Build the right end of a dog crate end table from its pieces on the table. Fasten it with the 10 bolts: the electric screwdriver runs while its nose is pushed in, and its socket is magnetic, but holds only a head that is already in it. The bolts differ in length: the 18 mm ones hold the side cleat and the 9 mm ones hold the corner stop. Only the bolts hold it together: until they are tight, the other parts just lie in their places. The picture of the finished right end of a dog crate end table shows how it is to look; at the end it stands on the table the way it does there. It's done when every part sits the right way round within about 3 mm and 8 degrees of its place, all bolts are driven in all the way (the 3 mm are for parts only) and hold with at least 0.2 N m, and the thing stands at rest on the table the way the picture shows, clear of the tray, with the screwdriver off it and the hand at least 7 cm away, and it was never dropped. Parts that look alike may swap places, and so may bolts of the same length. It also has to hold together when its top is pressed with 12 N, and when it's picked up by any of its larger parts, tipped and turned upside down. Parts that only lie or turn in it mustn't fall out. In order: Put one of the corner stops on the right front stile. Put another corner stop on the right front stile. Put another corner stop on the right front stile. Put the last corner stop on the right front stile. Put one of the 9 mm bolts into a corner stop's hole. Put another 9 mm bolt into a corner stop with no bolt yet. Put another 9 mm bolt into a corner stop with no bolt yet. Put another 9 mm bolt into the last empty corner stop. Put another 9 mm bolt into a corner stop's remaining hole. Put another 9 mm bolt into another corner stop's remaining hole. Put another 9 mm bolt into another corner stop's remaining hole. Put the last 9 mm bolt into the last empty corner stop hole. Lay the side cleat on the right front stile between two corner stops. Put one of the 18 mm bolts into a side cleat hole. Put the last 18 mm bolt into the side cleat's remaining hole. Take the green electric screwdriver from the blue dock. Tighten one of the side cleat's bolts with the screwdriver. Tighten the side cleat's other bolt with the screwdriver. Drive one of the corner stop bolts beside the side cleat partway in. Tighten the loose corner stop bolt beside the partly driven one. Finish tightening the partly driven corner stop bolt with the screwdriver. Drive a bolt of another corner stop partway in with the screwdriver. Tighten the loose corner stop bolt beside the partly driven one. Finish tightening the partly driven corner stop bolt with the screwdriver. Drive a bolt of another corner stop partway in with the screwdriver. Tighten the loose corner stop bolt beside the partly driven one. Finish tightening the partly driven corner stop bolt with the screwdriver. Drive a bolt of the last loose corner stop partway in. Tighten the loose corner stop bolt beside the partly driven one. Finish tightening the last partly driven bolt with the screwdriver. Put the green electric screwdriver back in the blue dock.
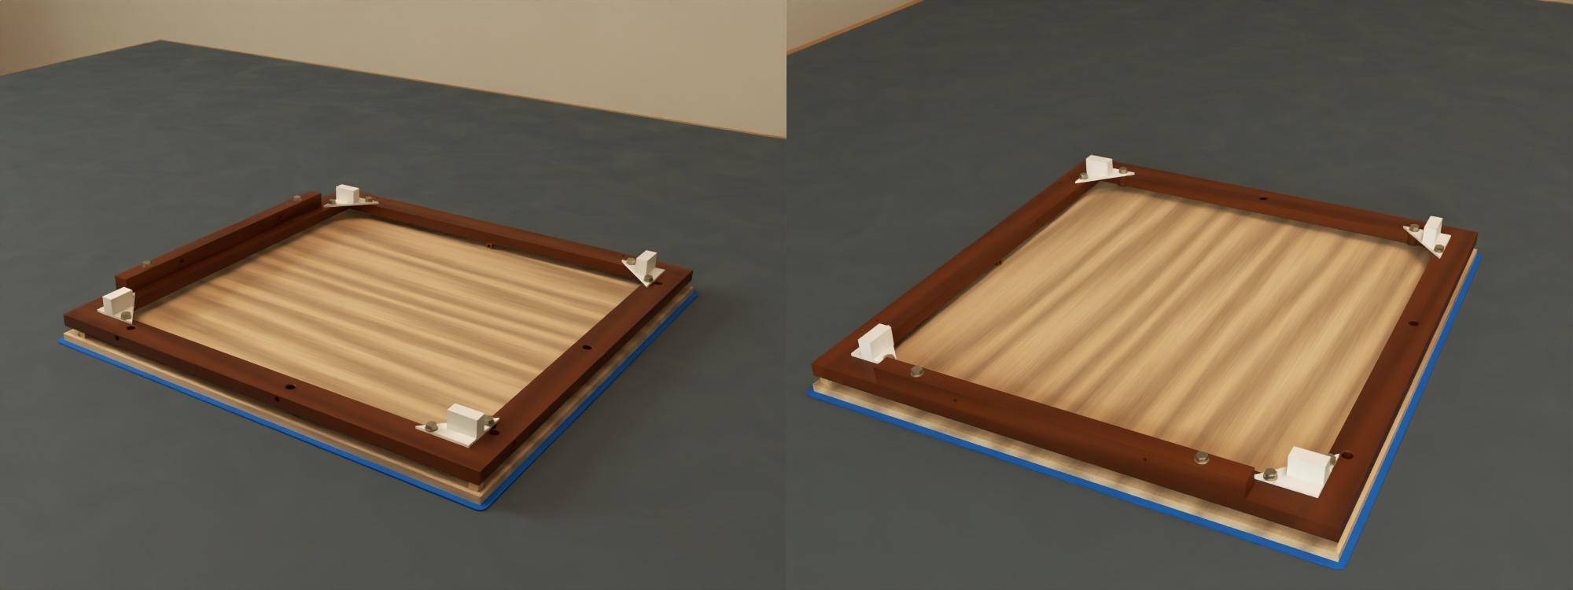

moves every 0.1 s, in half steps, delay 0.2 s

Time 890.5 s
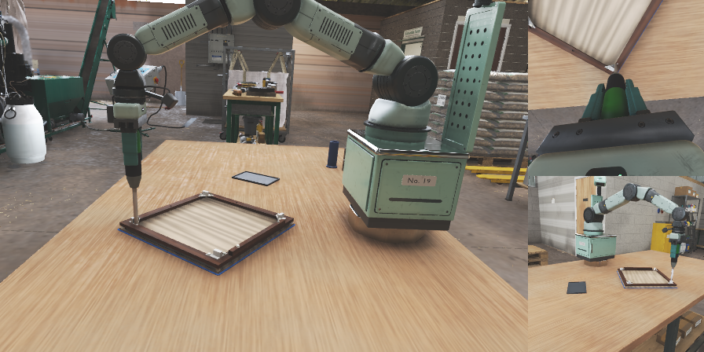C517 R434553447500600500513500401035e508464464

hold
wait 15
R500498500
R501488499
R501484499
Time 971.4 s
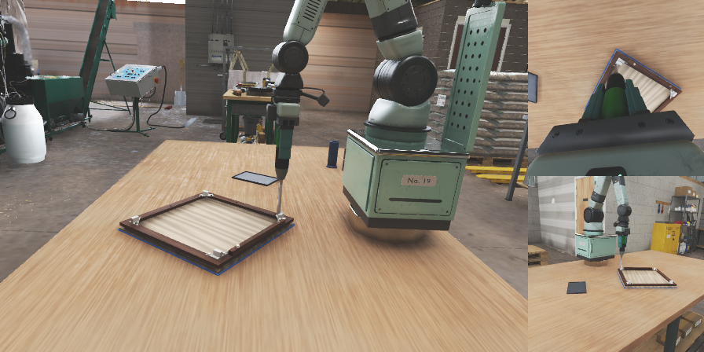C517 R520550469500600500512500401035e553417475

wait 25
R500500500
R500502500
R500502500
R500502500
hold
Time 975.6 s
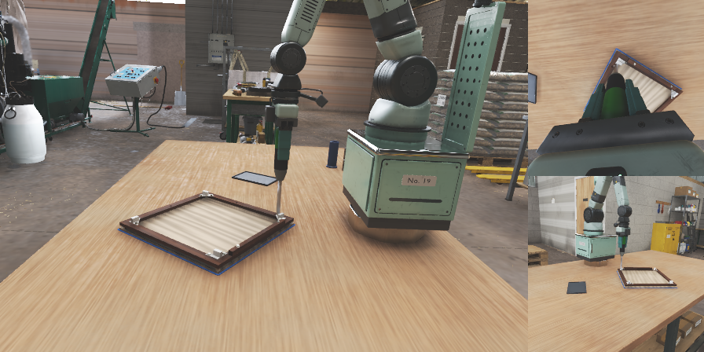C517 R519551470501600500512500401035e552418475

R501500504
R500500506
R498500504
R497500503
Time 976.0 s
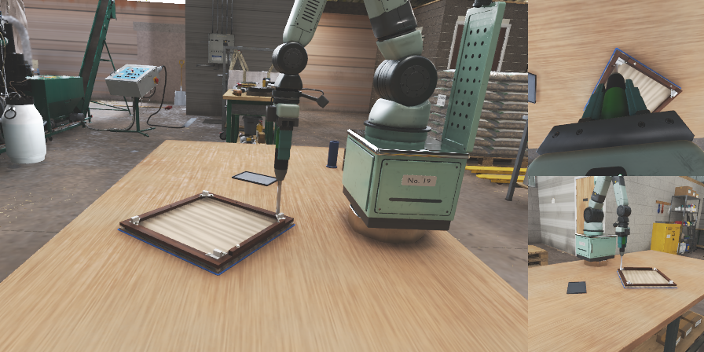C517 R519551470500600499512499401035e552418476

R496498498
R500498497
hold
R501500499
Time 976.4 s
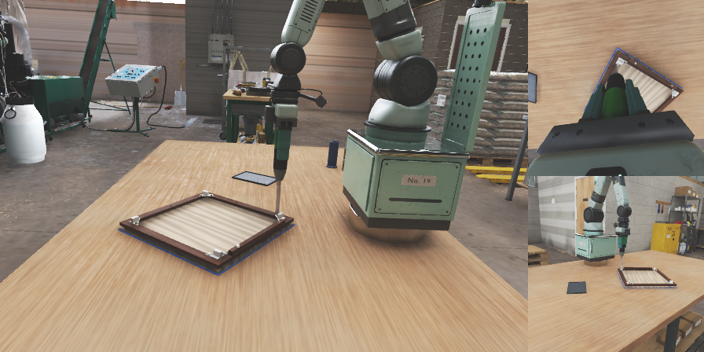C517 R519551470500600500512500401035e552418476

hold
hold
hold
hold
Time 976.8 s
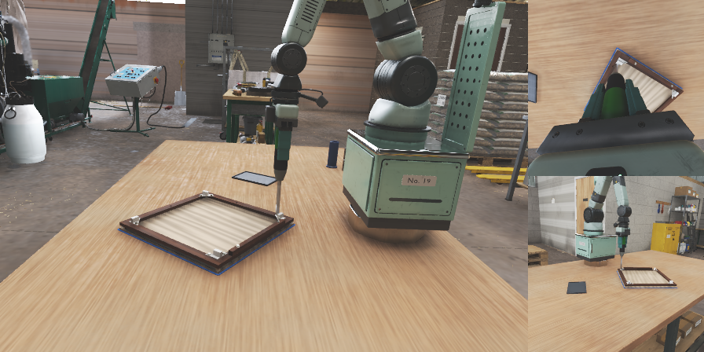C517 R519551470500600500512500401035e552418475

hold
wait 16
R501502499
R501506499
R501508499
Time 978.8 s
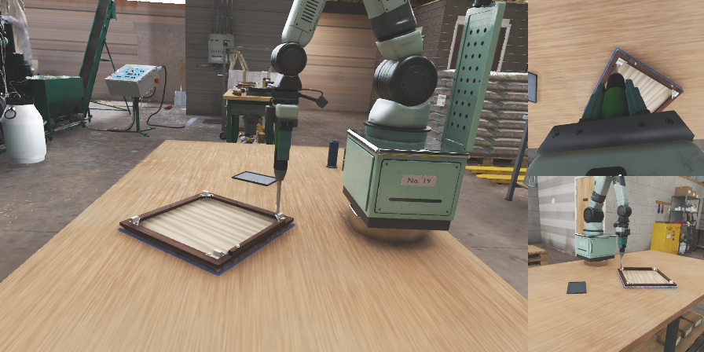C517 R519551470500600500512500401035e552418475

R500508500
R500508500
R500508500
hold
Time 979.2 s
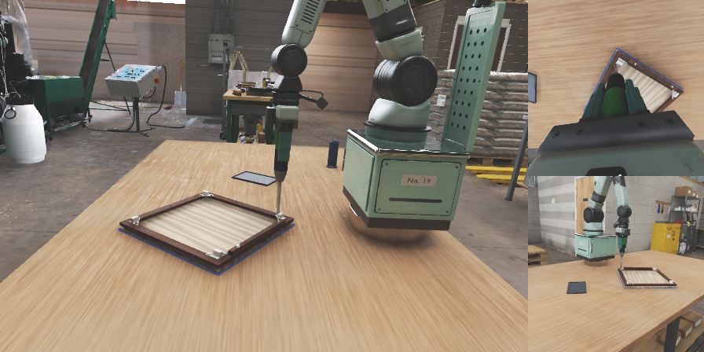C517 R519552470500600500512500401035e551418475

hold
hold
hold
hold
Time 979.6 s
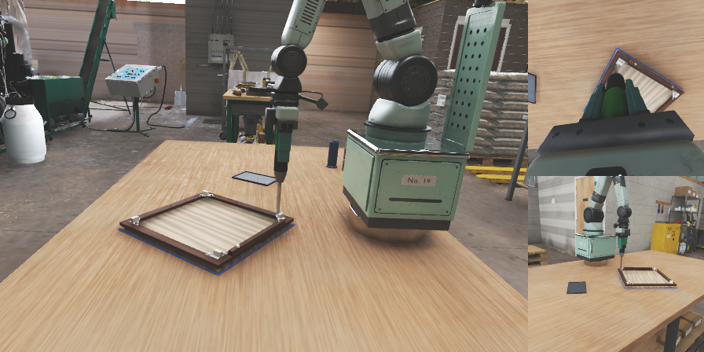C517 R519552470500600500512500401035e551418475

hold
hold
hold
hold
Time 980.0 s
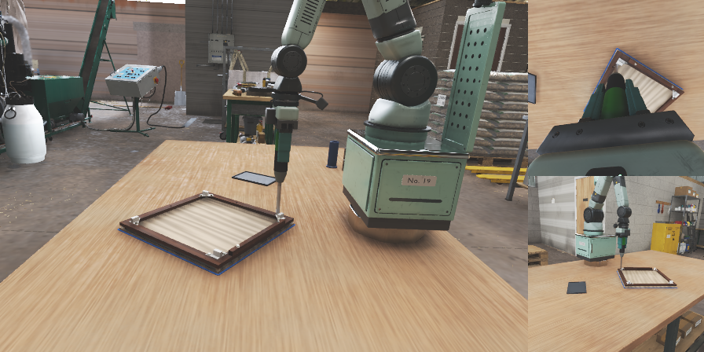C517 R519552470500600500512500401035e551418475

hold
hold
hold
R500502500
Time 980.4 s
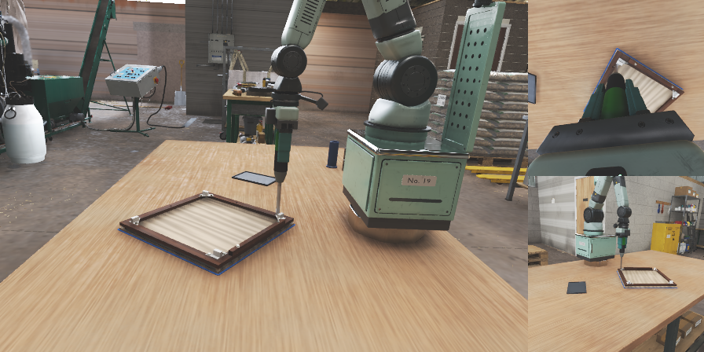C517 R519552470500600500512500401035e551418475

R499500499
R499500499
R499500499
hold
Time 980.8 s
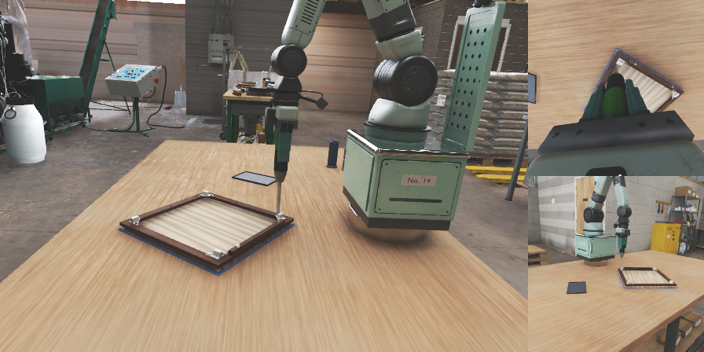C517 R519552470500600500512500401035e551418475

hold
hold
hold
hold
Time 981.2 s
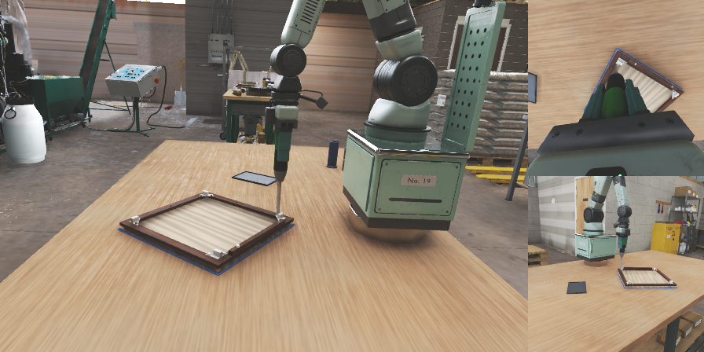C517 R519552470500600501512501401035e551418475

hold
hold
hold
hold
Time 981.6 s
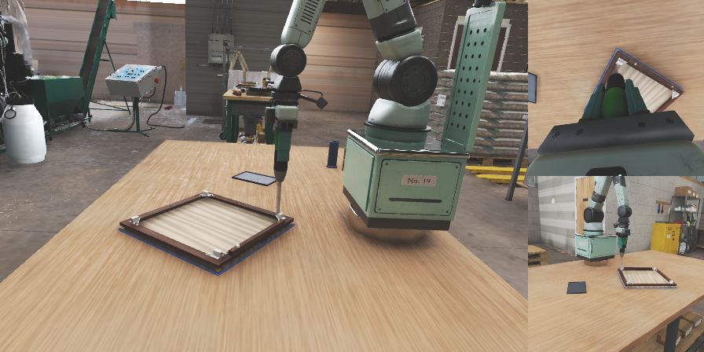C517 R519552470501600501512501401035e551418475

hold
hold
hold
hold
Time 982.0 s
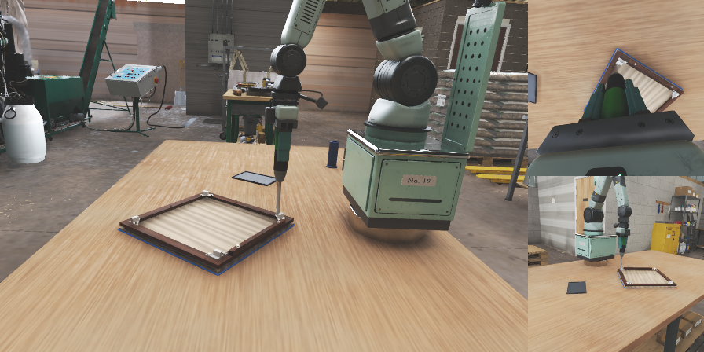C517 R519552470501600501512501401035e551418475

hold
hold
hold
hold
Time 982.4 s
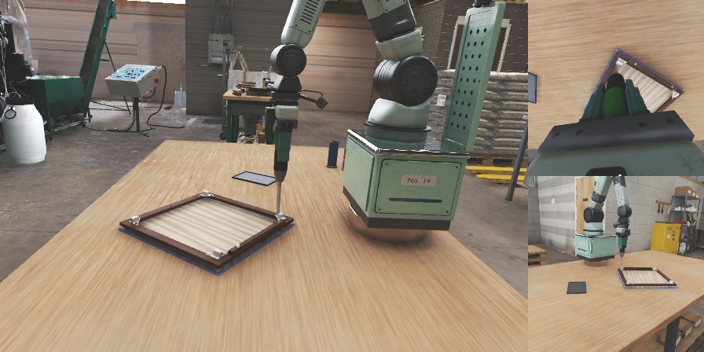C517 R519552470501600501512501401035e551418475

hold
hold
hold
hold
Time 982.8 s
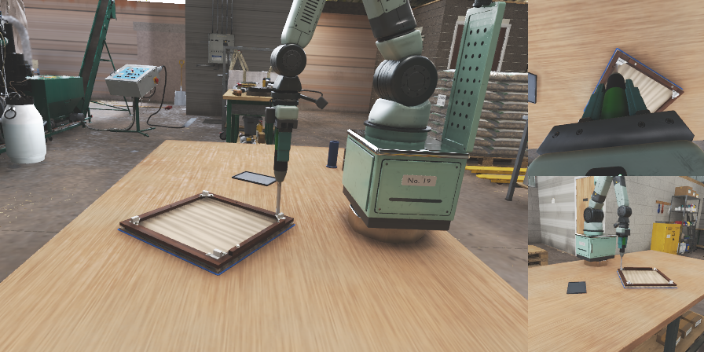C517 R519552470501600501512501401035e551418475

hold
hold
hold
hold
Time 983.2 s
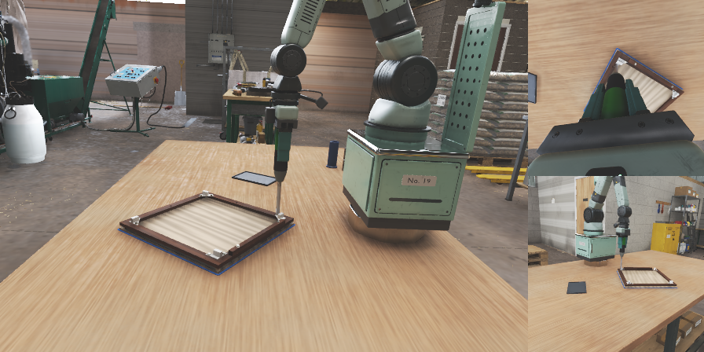C517 R519552470501600501512501401035e551418475

hold
hold
hold
R500496500
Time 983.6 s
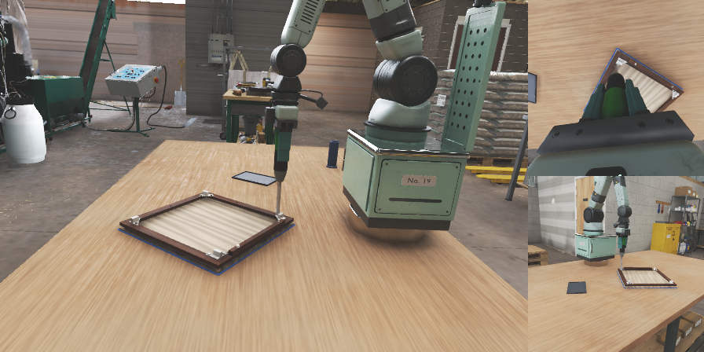C517 R519552470501600501512501401035e551418475

R501488499
R499480493
R495476483
R490480471
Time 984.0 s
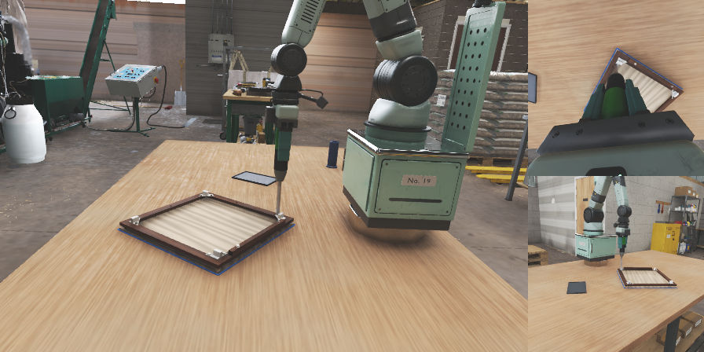C517 R519551470500600500512500401035e552418475

R489488461500498500500
R488494467
hold
R499498496
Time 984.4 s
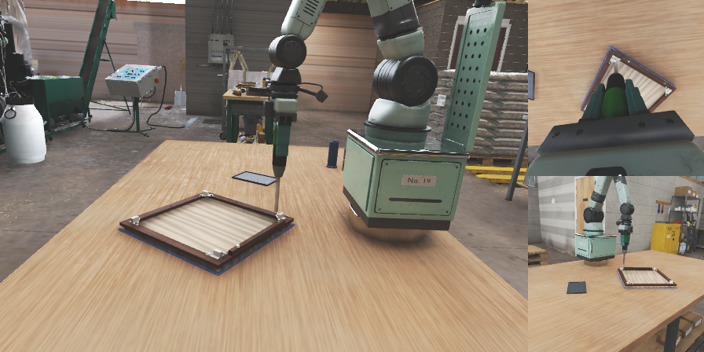C517 R517547464500600500512500401035e555417473

hold
hold
hold
hold
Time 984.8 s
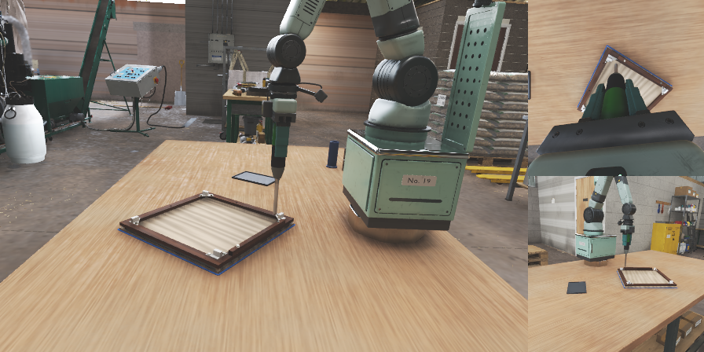C517 R517547462500600500513500401035e555417472

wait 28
R514500503
R527504505
R523510504
R510514502
R504510502
hold
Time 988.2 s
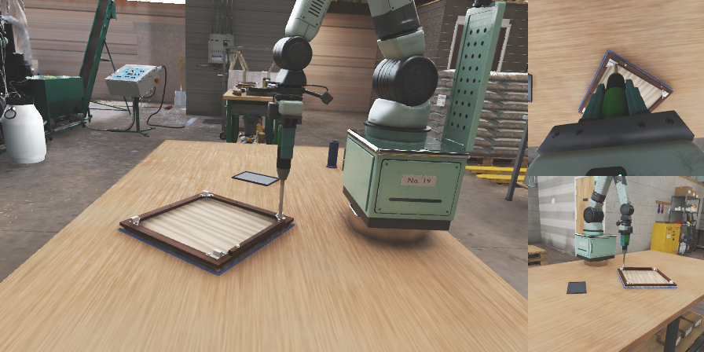C517 R521549463500600500513500401035e555417472

hold
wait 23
R500500500
R500502500
R501504499
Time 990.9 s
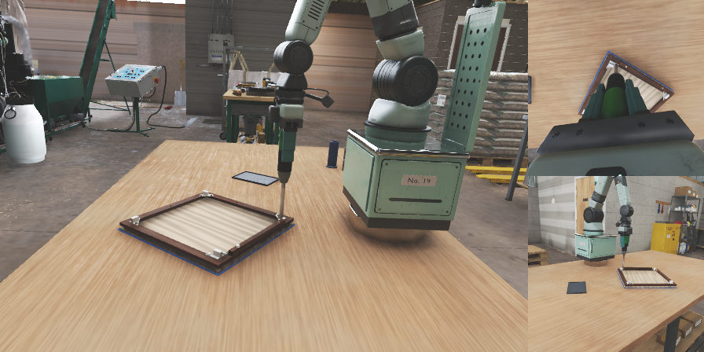C517 R521550463500600500513500401035e554417472

R501504499
hold
hold
R497500500
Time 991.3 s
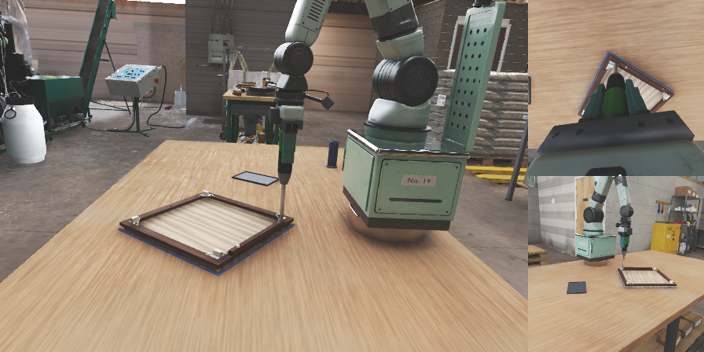C517 R521551463500600500513500401035e553418471

R496500498
R494500497
R494500497
hold
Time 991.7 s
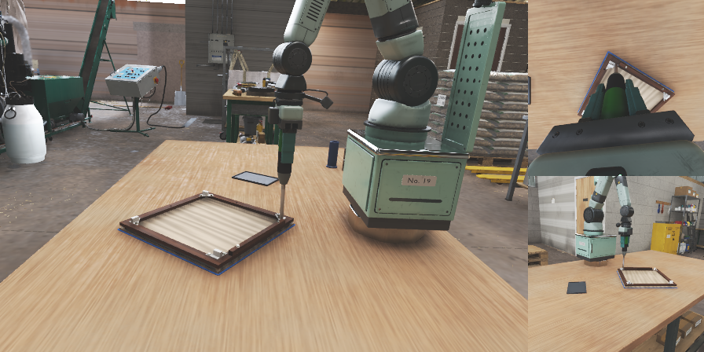C517 R521551463501600500513500401035e553418471

R499500496498500504500
R502500496
R503498497
R501498501
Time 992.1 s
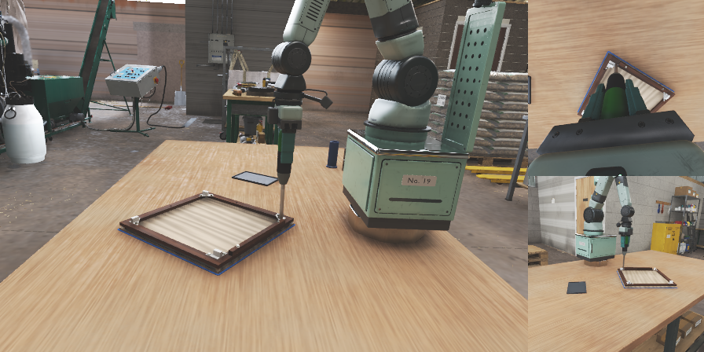C517 R521551462501600501513501401035e553418471

R501500504
hold
R498500504
R496500504
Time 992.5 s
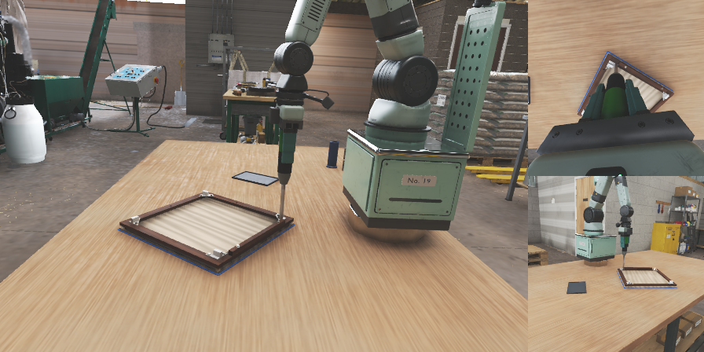C517 R521551462500600500513500401035e553418471

R494500503
R494498500
R496500498
R499500499
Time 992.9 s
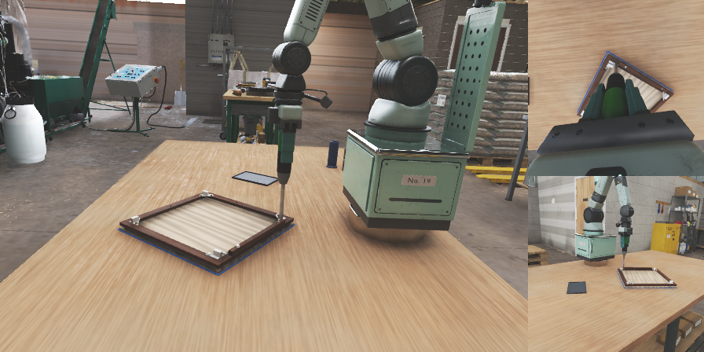C517 R521551463501600499513499401035e553418472

R501500499
hold
hold
R500500500
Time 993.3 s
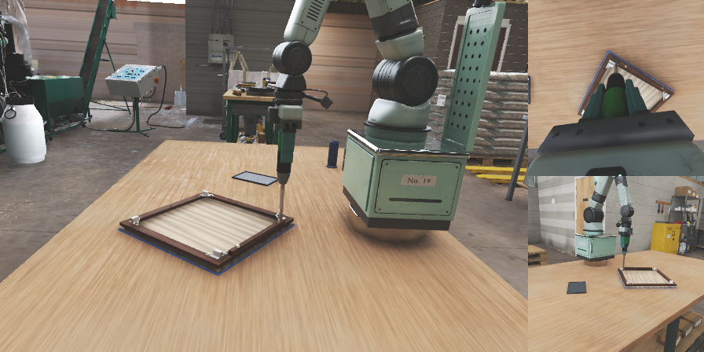C517 R521551462500600500513500401035e553418471

hold
hold
hold
hold
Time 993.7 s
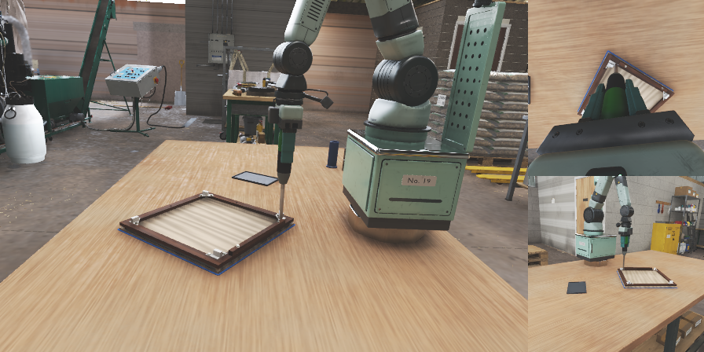C517 R521551462500600500513500401035e553418471

hold
hold
hold
hold
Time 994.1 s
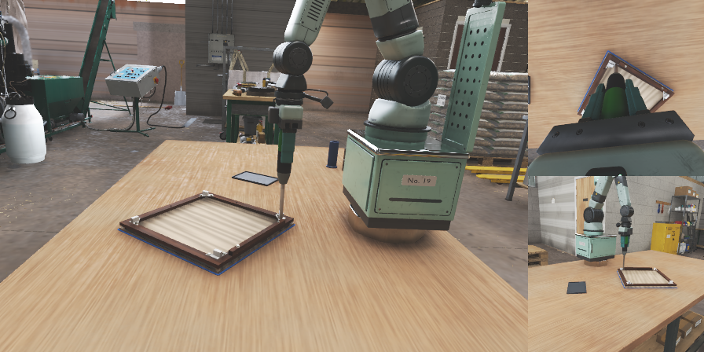C517 R521551462500600500513500401035e553418471

hold
hold
hold
hold
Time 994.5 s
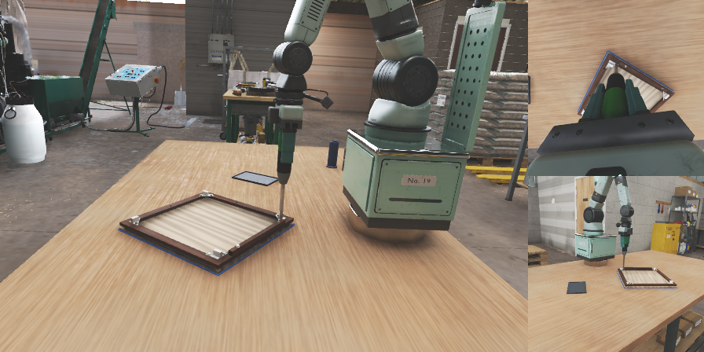C517 R521551462500600500513500401035e553418471

hold
hold
hold
hold
